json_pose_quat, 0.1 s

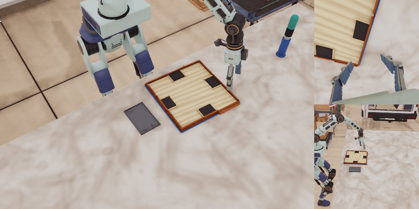R 595 273 81, 14 8 -99, -48 88 1, 99. Base. Camera 1215 -536 1099, -53 34 -78, 56 83 -1
{"arm": {"position": [0.595, 0.273, 0.081], "rotation": [0.079, -0.248, 0.965, 0.024], "gripper": 0.099}, "base": [0.000, 0.000, 0.000]}

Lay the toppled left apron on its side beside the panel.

{"arm": {"position": [0.629, 0.242, 0.074], "rotation": [0.047, -0.134, 0.990, 0.007], "gripper": 0.115}}
